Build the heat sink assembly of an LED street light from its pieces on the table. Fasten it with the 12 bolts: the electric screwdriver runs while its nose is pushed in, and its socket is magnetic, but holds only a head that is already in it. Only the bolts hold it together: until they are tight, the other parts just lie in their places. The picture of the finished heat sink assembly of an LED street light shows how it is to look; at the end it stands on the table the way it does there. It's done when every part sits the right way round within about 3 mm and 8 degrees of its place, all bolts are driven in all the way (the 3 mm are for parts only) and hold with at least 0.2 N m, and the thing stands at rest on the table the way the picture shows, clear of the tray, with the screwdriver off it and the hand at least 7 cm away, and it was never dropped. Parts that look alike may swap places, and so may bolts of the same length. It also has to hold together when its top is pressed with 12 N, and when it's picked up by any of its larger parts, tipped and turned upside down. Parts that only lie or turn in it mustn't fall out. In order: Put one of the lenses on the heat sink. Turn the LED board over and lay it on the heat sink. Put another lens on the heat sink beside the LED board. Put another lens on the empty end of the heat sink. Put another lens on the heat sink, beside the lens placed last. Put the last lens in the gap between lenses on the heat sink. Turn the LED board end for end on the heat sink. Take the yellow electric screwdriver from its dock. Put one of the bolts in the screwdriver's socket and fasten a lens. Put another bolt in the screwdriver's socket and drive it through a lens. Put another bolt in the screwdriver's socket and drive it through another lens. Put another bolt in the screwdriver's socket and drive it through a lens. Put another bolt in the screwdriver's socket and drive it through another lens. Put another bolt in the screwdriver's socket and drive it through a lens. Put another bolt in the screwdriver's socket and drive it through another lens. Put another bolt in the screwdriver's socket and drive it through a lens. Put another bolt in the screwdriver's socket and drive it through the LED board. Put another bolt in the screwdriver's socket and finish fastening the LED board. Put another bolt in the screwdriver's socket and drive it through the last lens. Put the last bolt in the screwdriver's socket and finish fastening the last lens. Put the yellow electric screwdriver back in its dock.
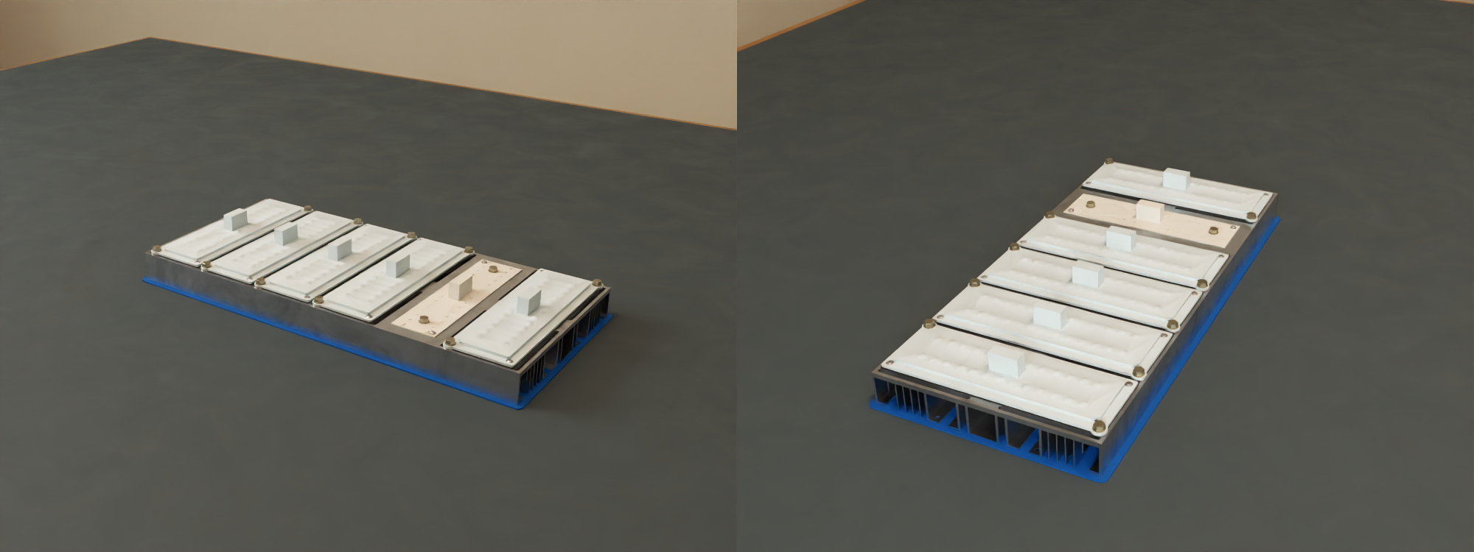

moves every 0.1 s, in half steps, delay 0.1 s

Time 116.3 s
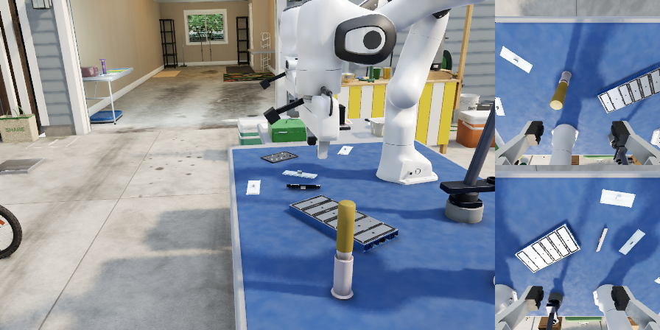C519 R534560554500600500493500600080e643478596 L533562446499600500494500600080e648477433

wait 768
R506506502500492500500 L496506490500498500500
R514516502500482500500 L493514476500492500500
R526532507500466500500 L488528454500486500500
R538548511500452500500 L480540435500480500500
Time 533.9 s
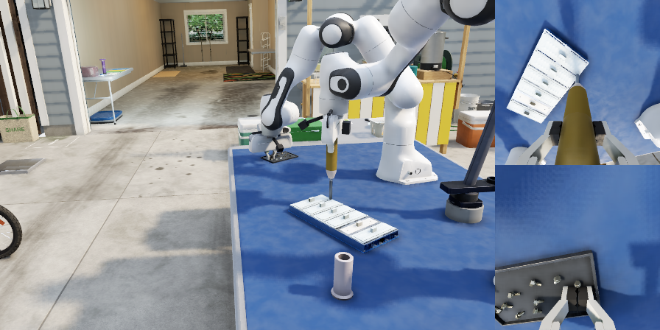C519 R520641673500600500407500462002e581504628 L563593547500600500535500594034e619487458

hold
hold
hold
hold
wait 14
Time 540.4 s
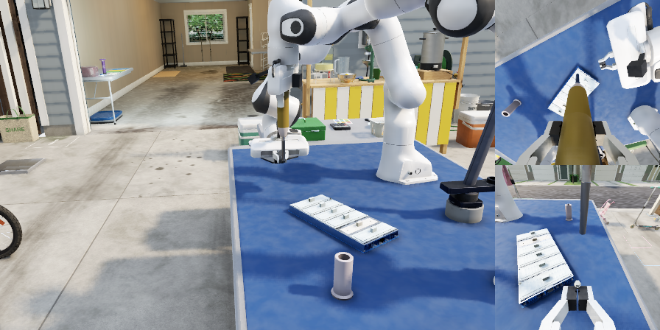C519 R523605556507528404400500493002e589494612 L524555540500600500535500594035e610492457

R496500486494502500500
R500500494
hold
R500502500
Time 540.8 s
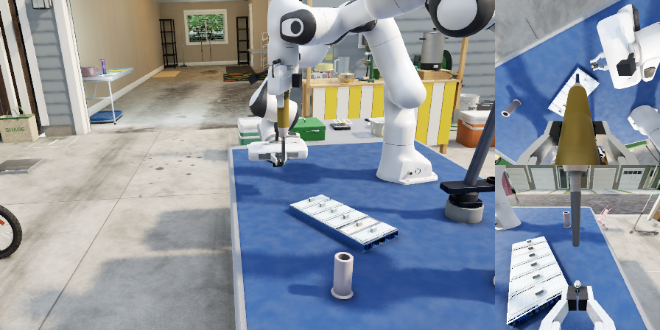C519 R522605553506524403400500494002e588494612 L524555540500600500535500594035e610492457

hold
hold
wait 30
L498496506500502500500
L495494518500506500500
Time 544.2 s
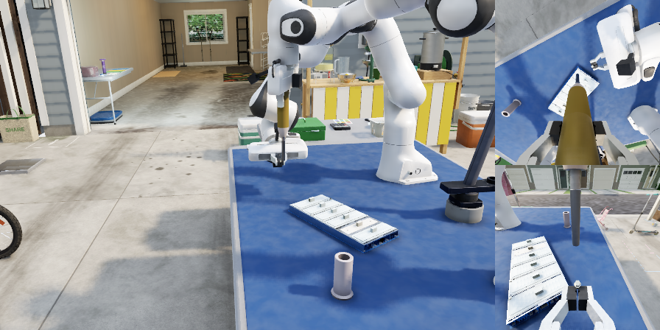C519 R522605553506524403400500494002e588495612 L524555540500600500535500594035e610492457

L495494532500512500500
L495494540500516500500
L493492544500516500500
L493494542500516500500
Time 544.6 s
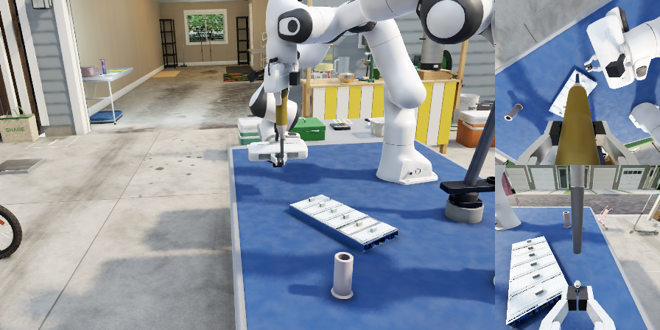C519 R522605553506525403400500494002e588495612 L523554546500600500542500591035e607496460

L495496534500512502500
L495496522500506502500
L500496512
L500498504
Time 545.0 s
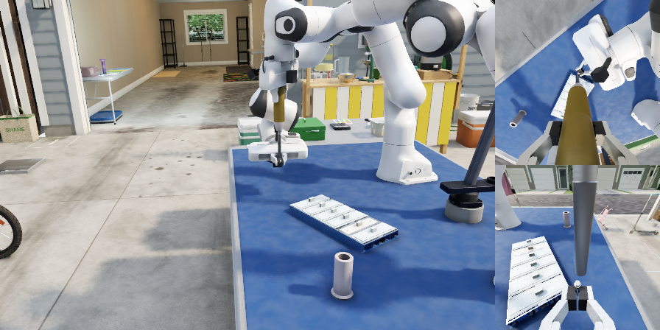C519 R522605553506524403400500494002e588495612 L522554553499600500550500587035e603501465

L500498502
hold
hold
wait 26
L504504498
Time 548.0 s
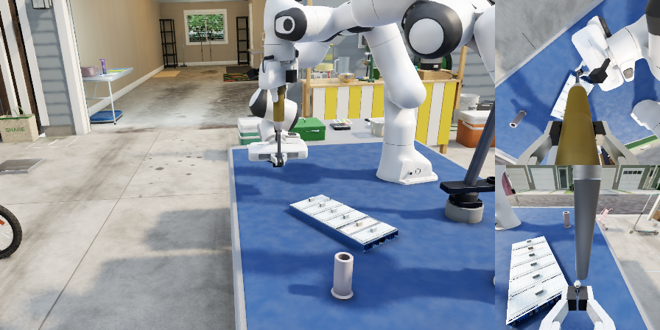C519 R522605553506524403400500494002e588495612 L522554554499600500550500587035e603501465

L506512496
L506516496
L502514498
R500498500 L500510500
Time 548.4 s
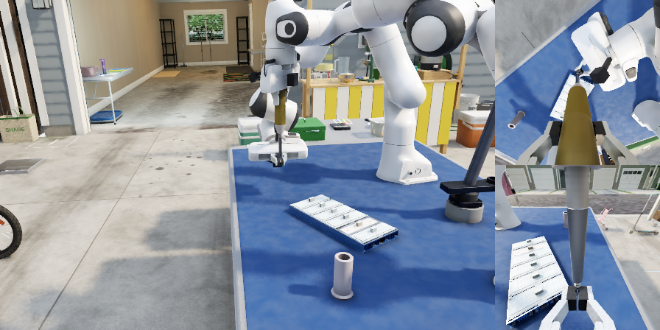C519 R522605553506524403400500494002e588495612 L523557553499600500550500587035e604500464

L500506500
L500504500
L500502500
L500502500
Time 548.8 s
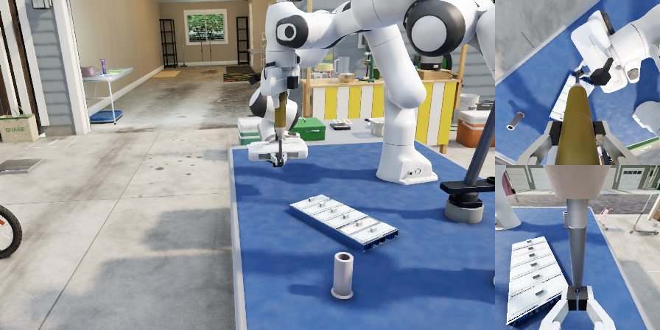C519 R522605553506524403400500494002e588494612 L523558553499600500550500587035e604500464

L500502500
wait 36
R500500500500500500515
R500500500500500500509
hold
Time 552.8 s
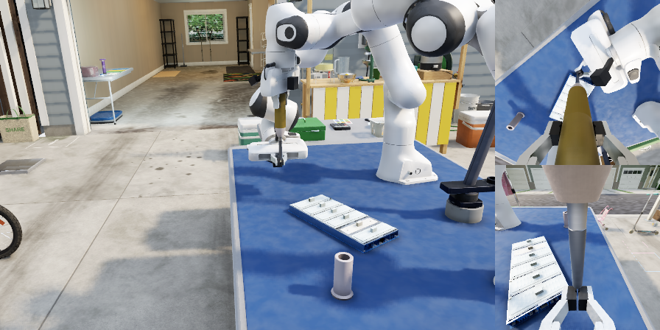C519 R522605553506525403400500494002e588495612 L523559553499600500550500587035e603500464

hold
hold
hold
hold
R500496512
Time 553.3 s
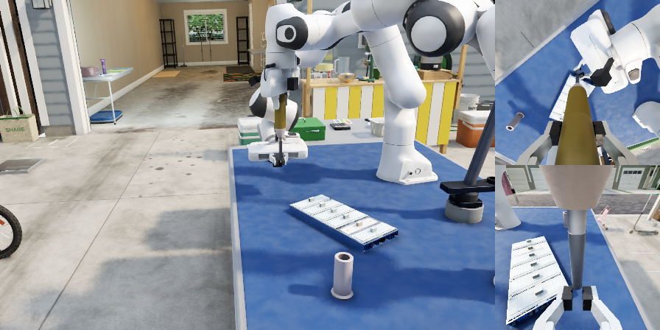C519 R522605553506525403400500494011e588494612 L523559553499600500550500587035e603500464

R499492530
R496492552506500500500 L500496488
R500500566512500500500 L503494474
R501512584522500501500 L509510460
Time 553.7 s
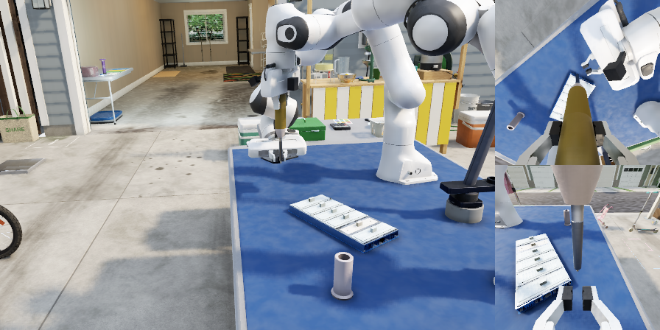C519 R522604561506527404400500494011e590493614 L523559552499600500550500587035e604500464

R507526598530500501500 L519540459
R504528608538500503500 L523574457
R504528610540498503503 L525590459
R500524612540498503500 L523590467
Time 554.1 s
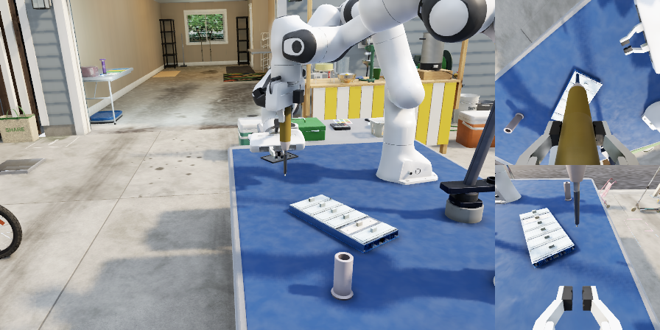C519 R523609582505548413400500494011e594490617 L527570543499600500550500587035e608494458

R500526612540500503497 L521580479
R498524612540500503497 L512556488
R500524612538500503500 L504534496
R500520614536500503500 L500514500
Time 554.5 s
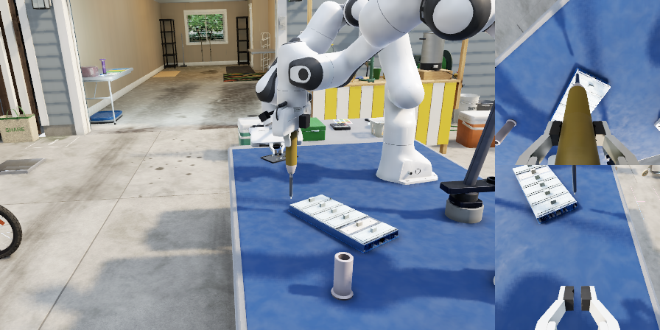C519 R524614606504571429400500494008e597488619 L530586539499600500550500587035e608493457

R500518616536500501500e502500504
R500520614538500501500
R504528612538500503500
R506534610538500503500
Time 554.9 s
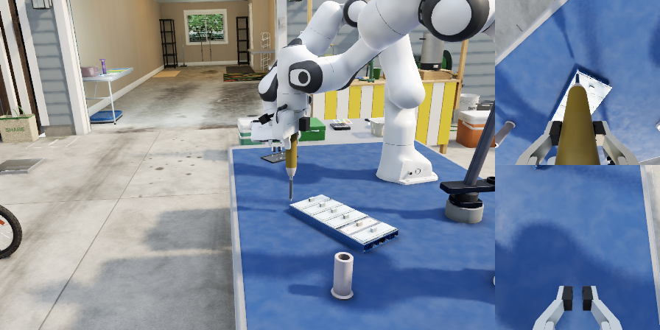C519 R525618631503586450400500494011e598488620 L530587539499600500550500587035e607494457

R506536612540500503500
R502536610542500503503
R504538610542500503500
R503538602538500503500
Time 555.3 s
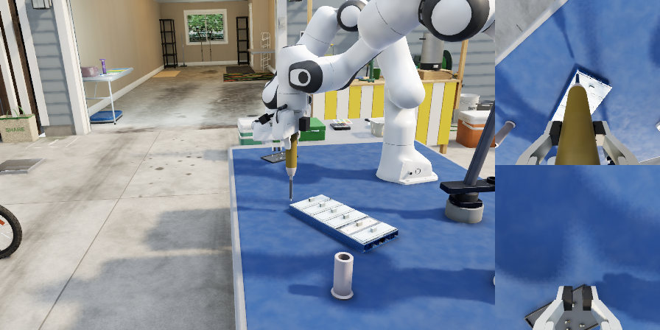C519 R526626654501597475400500494013e594491623 L530587539499600500550500587035e607494457

R503536594534500503497e462530501
R502532570526500503500
R499526542518500501500
R497516520512500500500
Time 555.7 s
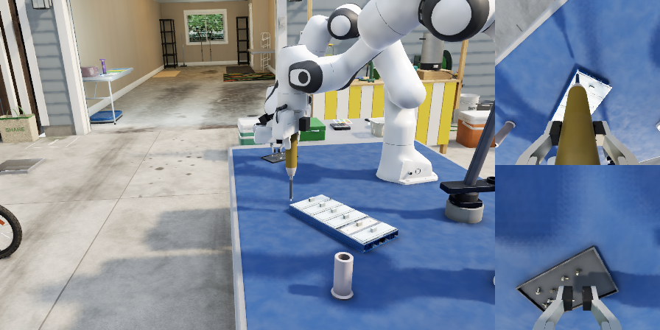C519 R527633672500600496400500494011e587496624 L530587539499600500550500587035e607494457

hold
hold
R500500500
R500500500500500500503
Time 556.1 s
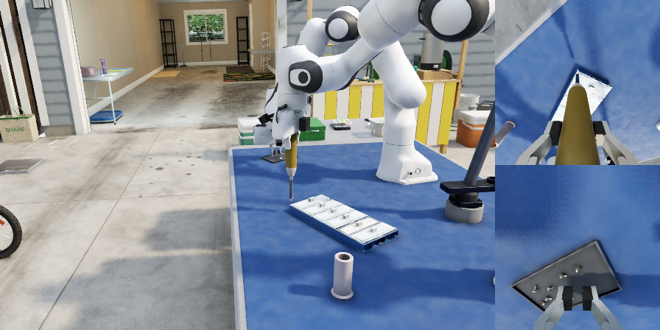C519 R527634674500600500400500494011e585498623 L530587539499600500550500587035e607494457

hold
hold
R500500500500500500497
hold
hold
